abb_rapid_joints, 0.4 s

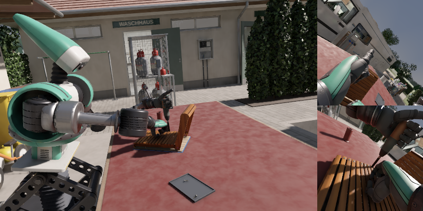R joints 90 7 -103 94 24 -45 79, 490 214 38, 18 27 -95, 73 61 31, 0, tips 18 36 105, 18 59 108, 6 44 74, -10 40 66, -21 40 59. L joints 19 38 4 101 122 -51 11, 543 203 228, -2 -100 0, -98 2 -18, 0, tips 65 -95 80, 22 -33 65, 5 -38 71, -11 -35 70, -28 -40 73. Torso joints 182. Base. Camera 361 -936 481, 11 97 -22, 99 -14 -9
T_ROB_R: MoveAbsJ [90.3,7.4,-102.6,93.7,24.3,-45.4,78.5], vmax, fine, tool0;
T_ROB_R: g_MoveTo 0.2;
T_ROB_R: Set_thumb [18.0,35.9,104.9];
T_ROB_R: Set_index [18.2,58.5,107.9];
T_ROB_R: Set_middle [6.0,43.7,74.1];
T_ROB_R: Set_ring [-9.6,39.7,66.3];
T_ROB_R: Set_little [-20.8,39.5,59.3];
T_ROB_L: MoveAbsJ [19.3,38.3,4.1,101.3,121.6,-50.6,11.5], vmax, fine, tool0;
T_ROB_L: g_MoveTo 0.0;
T_ROB_L: Set_thumb [64.7,-95.3,79.7];
T_ROB_L: Set_index [22.4,-32.8,65.0];
T_ROB_L: Set_middle [4.9,-37.6,71.3];
T_ROB_L: Set_ring [-10.9,-34.7,70.2];
T_ROB_L: Set_little [-27.9,-40.5,72.9];
Set_torso [181.9];
Set_base [0.0,0.0,0.0];

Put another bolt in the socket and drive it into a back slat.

T_ROB_R: MoveAbsJ [90.2,7.3,-102.6,93.6,24.1,-45.4,78.6], vmax, fine, tool0;
T_ROB_R: g_MoveTo 0.3;
T_ROB_R: Set_thumb [18.5,35.1,105.2];
T_ROB_R: Set_index [18.0,58.6,107.9];
T_ROB_R: Set_middle [5.7,43.9,74.0];
T_ROB_R: Set_ring [-9.6,40.2,65.7];
T_ROB_R: Set_little [-20.6,39.5,59.3];
T_ROB_L: MoveAbsJ [19.2,37.8,4.1,101.2,121.9,-50.5,11.5], vmax, fine, tool0;
T_ROB_L: g_MoveTo 0.2;
T_ROB_L: Set_thumb [64.9,-95.9,79.5];
T_ROB_L: Set_index [22.0,-34.4,61.7];
T_ROB_L: Set_middle [4.8,-38.3,66.9];
T_ROB_L: Set_ring [-11.0,-34.9,67.3];
T_ROB_L: Set_little [-27.9,-40.0,71.1];
